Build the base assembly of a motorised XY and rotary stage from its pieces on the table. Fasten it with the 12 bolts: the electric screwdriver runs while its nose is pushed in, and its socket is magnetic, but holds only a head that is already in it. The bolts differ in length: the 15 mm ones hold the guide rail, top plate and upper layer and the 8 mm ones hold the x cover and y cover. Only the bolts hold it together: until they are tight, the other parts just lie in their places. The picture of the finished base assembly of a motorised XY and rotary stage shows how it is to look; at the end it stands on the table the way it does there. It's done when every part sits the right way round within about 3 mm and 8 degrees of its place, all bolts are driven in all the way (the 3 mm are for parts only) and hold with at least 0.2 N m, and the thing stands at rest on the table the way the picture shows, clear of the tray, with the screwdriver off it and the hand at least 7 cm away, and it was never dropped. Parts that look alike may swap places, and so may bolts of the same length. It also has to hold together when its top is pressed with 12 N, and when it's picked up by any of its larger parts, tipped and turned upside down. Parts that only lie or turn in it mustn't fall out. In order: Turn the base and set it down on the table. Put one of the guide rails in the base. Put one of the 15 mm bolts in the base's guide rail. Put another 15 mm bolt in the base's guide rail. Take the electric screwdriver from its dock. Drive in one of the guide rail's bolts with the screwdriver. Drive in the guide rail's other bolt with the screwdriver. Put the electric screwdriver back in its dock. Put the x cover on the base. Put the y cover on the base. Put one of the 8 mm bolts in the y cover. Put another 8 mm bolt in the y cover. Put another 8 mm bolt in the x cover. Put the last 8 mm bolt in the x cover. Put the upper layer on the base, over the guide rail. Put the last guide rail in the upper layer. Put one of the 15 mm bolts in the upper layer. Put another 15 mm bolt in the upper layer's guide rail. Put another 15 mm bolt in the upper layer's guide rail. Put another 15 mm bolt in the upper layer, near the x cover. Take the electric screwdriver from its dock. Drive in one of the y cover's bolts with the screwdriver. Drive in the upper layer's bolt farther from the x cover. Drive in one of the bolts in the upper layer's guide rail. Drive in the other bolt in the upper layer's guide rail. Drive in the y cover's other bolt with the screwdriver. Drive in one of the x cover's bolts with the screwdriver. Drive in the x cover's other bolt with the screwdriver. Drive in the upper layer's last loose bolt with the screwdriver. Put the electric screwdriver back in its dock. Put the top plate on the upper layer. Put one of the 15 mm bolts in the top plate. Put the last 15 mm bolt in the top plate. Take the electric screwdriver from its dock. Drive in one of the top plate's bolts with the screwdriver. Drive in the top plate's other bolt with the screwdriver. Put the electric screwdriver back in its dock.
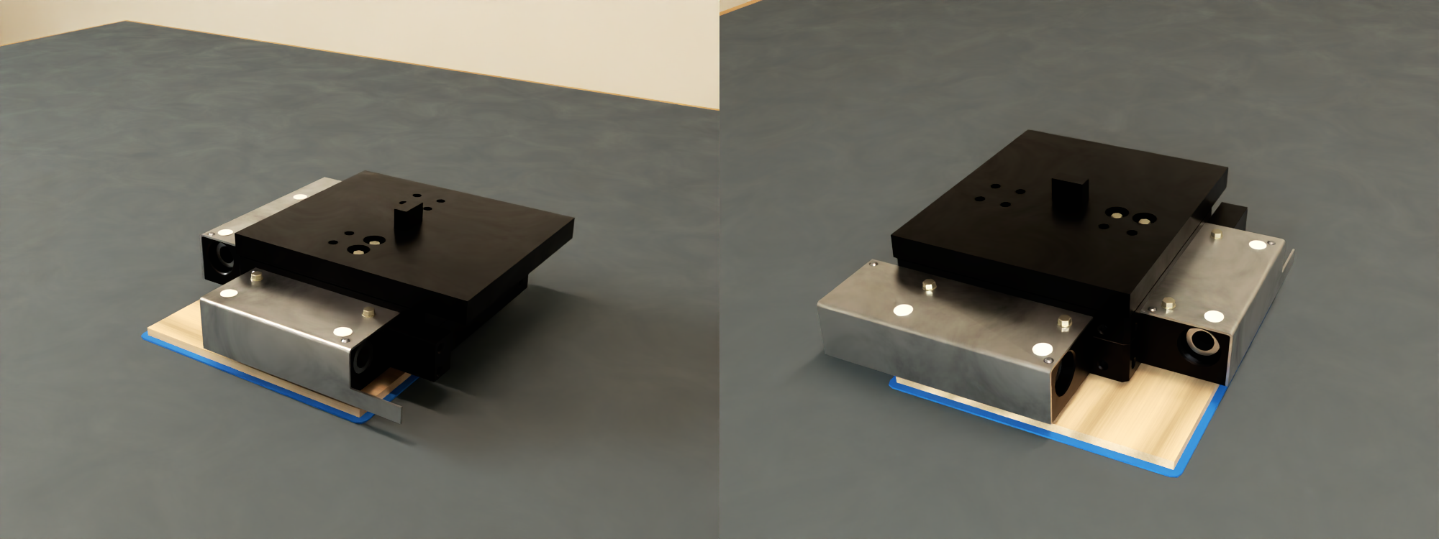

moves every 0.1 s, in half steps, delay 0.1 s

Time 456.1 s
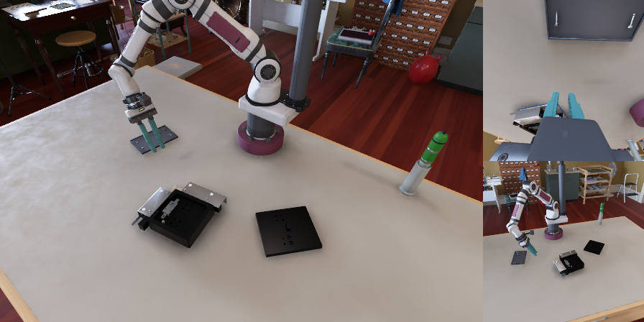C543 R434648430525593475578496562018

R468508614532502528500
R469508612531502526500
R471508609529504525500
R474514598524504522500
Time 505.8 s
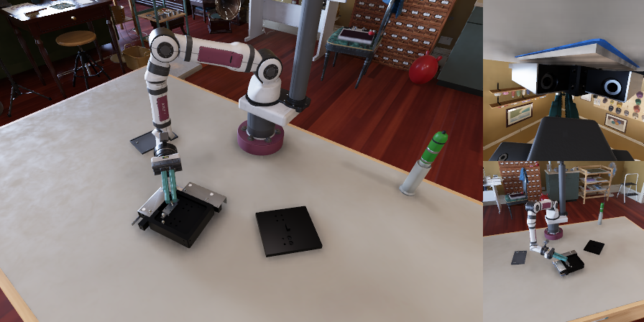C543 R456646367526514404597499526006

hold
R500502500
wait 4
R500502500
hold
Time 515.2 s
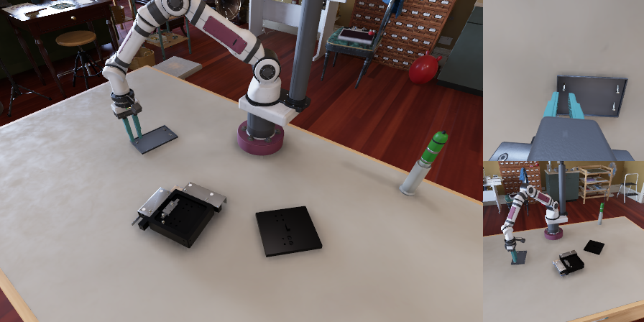C543 R409657446501600499577500563018

hold
hold
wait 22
R499502502500500500482
R495506504501498502500
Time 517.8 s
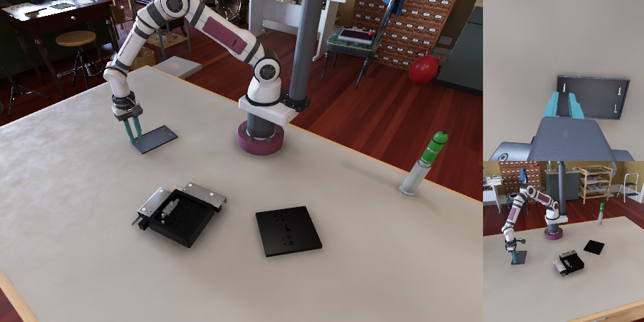C543 R409658446501600500577500564018

R491510505501496502500
R493512504
R499512502
R504508505
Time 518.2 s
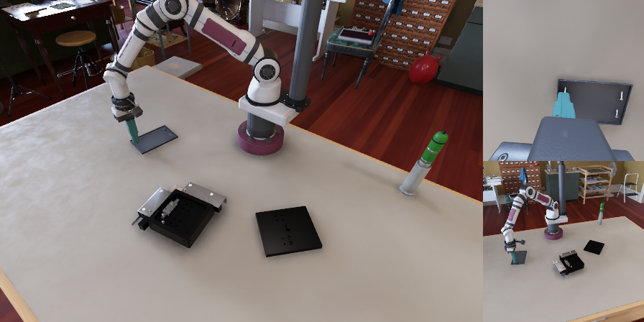C543 R407660447500600500576500565000

R509504508
R513504509
R516504510
R516504512
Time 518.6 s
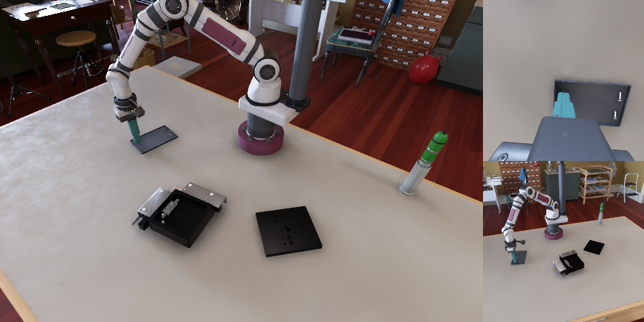C543 R409660448500600500576500565000

R514504510500500500518
R510496505
R504490499
R499486490
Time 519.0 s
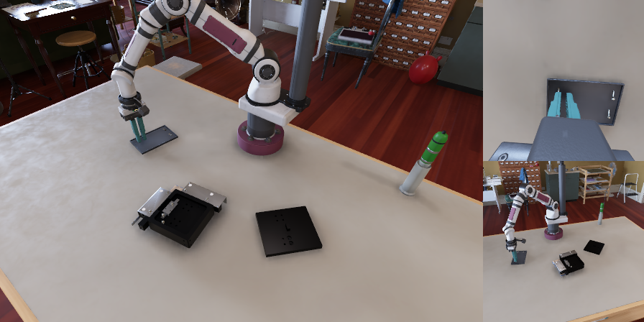C543 R412660450499600500576501565018

R495486485
R497490490
hold
R500500500
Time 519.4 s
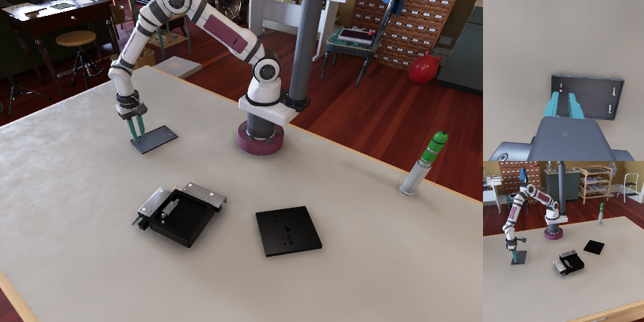C543 R411657448499600500576500565018

hold
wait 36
R498500501500498500482
R494502500500492500500
R490504501502486499500
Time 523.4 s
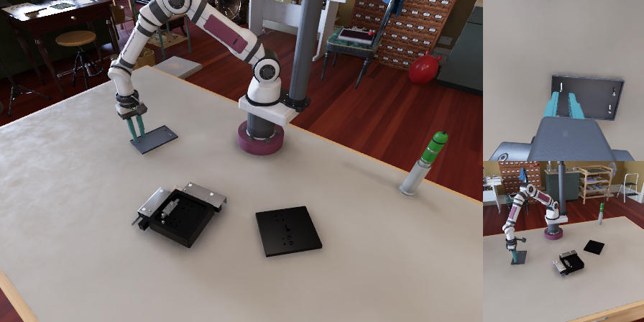C543 R410658448500600500574500567004

R488506502502484499500
R490508501500486500500
R494512502
R501514502
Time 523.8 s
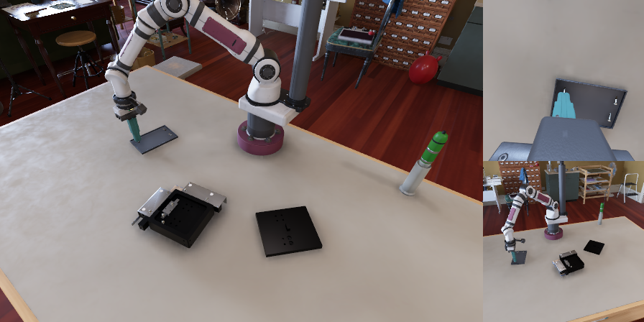C543 R408659448500600501568500574000

R505508503
R510504505
R513504509
R513500509
